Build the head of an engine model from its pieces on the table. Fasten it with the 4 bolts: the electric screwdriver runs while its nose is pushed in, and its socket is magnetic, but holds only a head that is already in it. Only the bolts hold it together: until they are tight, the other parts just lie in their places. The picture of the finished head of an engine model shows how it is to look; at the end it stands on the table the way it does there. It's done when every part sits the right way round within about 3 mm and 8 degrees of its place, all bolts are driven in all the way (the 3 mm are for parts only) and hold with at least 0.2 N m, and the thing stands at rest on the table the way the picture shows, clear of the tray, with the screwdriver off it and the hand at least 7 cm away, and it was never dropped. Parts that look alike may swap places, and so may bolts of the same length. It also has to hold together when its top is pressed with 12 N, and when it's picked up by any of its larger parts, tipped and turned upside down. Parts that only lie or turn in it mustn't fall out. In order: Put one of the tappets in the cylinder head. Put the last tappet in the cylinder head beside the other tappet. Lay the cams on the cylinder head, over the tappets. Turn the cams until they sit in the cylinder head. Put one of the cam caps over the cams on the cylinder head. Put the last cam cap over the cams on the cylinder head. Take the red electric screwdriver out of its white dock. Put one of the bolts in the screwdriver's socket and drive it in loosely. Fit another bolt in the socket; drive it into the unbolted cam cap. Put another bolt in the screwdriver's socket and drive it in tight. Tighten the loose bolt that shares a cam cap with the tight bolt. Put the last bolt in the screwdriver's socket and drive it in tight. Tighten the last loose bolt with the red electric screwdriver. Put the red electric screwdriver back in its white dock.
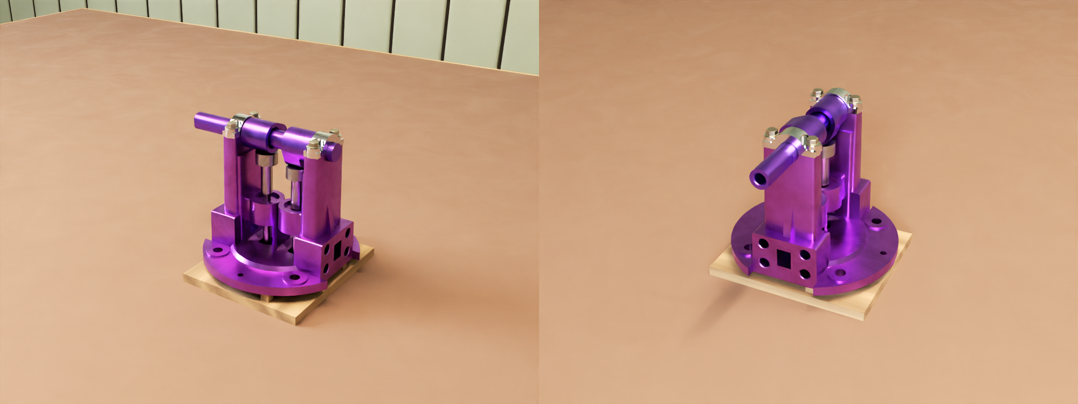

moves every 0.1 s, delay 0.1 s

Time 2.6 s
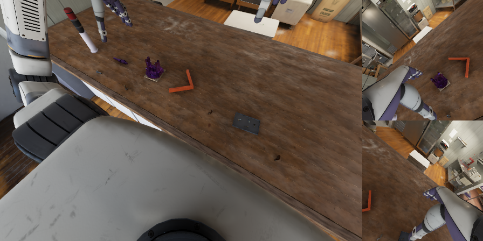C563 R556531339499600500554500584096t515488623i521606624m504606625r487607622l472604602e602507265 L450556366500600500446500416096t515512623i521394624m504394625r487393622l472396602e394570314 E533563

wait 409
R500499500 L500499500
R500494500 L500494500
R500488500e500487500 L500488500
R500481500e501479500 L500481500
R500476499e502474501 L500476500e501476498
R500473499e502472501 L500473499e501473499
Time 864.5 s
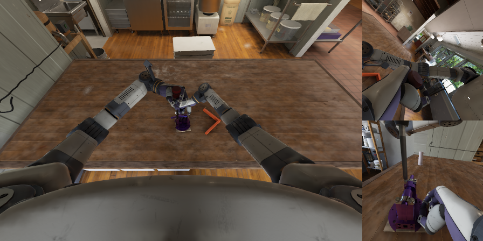C558 R506658352480584449402486516000t518540606i520550607m507545562r490543556l478542551e564601301 L506591323530502405405501470000t516477624i520469616m506458577r490461576l478464573e421600297 E500558

L500504501
L500504501
L500504501
L500505501
hold
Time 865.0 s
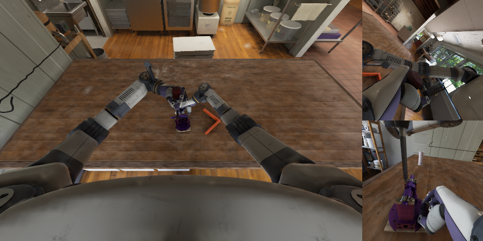C558 R506658352480584449402486516000t518540606i520550607m507545562r490543556l478542551e564601302 L506592323530502405405501470000t516477624i520469616m507458577r490461576l478464573e421600297 E500558

hold
L500504501
L500505501
hold
hold
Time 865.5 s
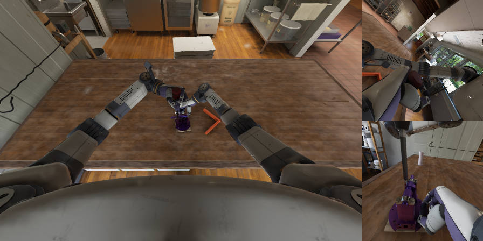C558 R506658352480584449402486516000t518540606i520550607m507545562r490543556l478542551e564601302 L506592323530503405405501470000t516477624i520469616m507458577r490461576l478464573e421600297 E500558

L500505502
hold
hold
hold
L500505502
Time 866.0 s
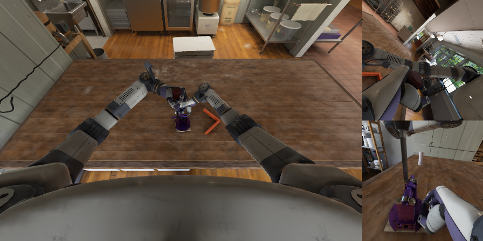C558 R506657352480584449402486515000t518540606i520550607m507545562r490543556l478542551e564601302 L507592323530503405405501470000t517477624i520469616m507458577r490461576l478464573e421600297 E500558

hold
Lt501490498
L500505501
hold
L500505502
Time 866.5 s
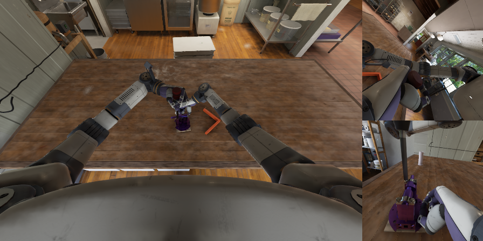C558 R506657352480584449402486516000t518540606i520550607m507545562r490543556l478542551e564601302 L507593323530503405405501470000t516477623i520469616m507458577r490461576l478464573e421600297 E500558

hold
L500505502
hold
hold
hold
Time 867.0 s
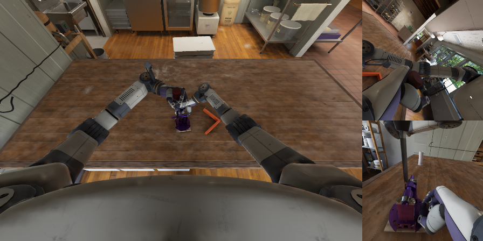C558 R506657352480584449402486516000t518540606i520550607m507545562r490543556l478542551e564601302 L507593323530503405405501470000t516477623i520469616m507458577r490461576l478464573e421600297 E500558

L499505502
hold
L500505501
hold
L500505502
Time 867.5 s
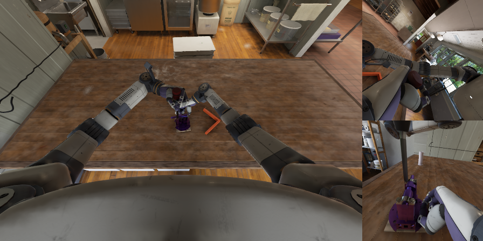C558 R506657352480584449402486516000t518540606i520550607m507545562r490543556l478542551e564601302 L507593323530503405405501470000t516477623i520469616m507458577r490461576l478464573e421600297 E500558

hold
L500505502
hold
hold
hold
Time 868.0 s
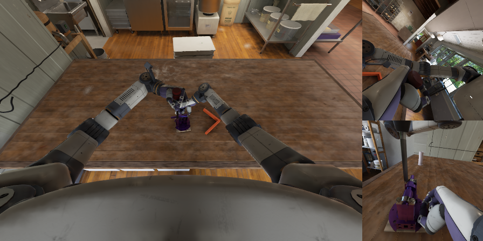C558 R506657352480584449402486516000t518540606i520550607m507545562r490543556l478542551e564601302 L507593323530503405405501470000t516477623i520469616m507458577r490461576l478464573e421600297 E500558

L500506502
hold
L500505501
hold
hold
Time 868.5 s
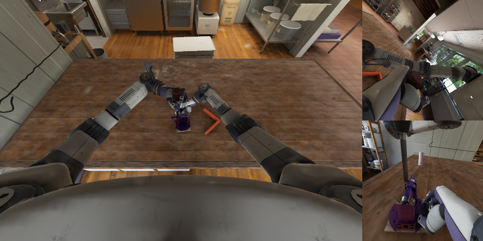C558 R506657352480584449402486516000t518540606i520550607m507545562r490543556l478542551e564601302 L507593323530503405405501470000t516477623i520469616m507458577r490461576l478464573e421600297 E500558

L499505502
hold
L500505502
hold
hold
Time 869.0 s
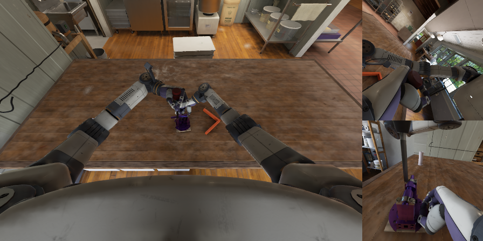C558 R506657352480584449402486515000t518540606i520550607m507545562r490543556l478542551e564601302 L506593323530503405405501470000t516477623i520469616m507458577r490461576l478464573e421600297 E500558

hold
hold
hold
L500505501
hold
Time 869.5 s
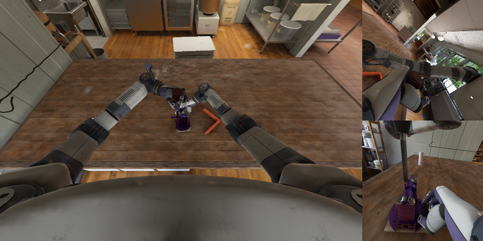C558 R506657352480584449402486516000t518540606i520550607m507545562r490543556l478542551e564601302 L507593323531503405405501469000t516477623i520469616m507458577r490461576l478464573e421601297 E500558

hold
L500506502
Lt502490499
L500505502
hold
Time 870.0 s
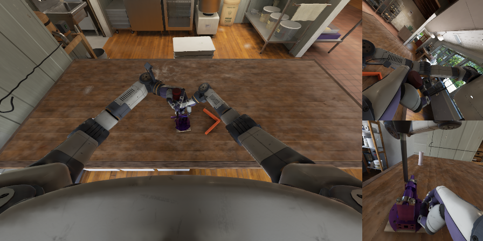C558 R506657352480584449402486515000t518540606i520550607m507545562r490543556l478542551e564601302 L507594323530503405405501470000t516477624i520469616m507458577r490461576l478464573e421601297 E500558

hold
Lt502489498
Le564550471
R500501501
L501500501501500500500t502490498e500500500
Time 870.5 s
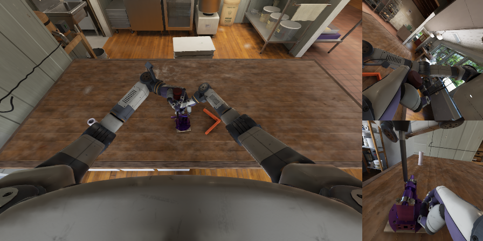C558 R506657352480584449402486515000t518540606i520550607m507545562r490543556l478542551e565601302 L507593323529504404404501471000t516477624i520469616m507458577r490461576l478464573e427605295 E500558

hold
hold
hold
hold
hold
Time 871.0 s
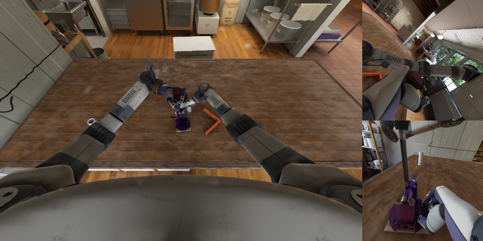C558 R506657352480584449402486516000t518540606i520550607m507545562r490543556l478542551e565601301 L507593323529505404404501471000t516477623i520469616m507458577r490461576l478464573e426605295 E500558

hold
L500500501
R500501500 L501498500i502510493
L501495500
R500501500 L500491501
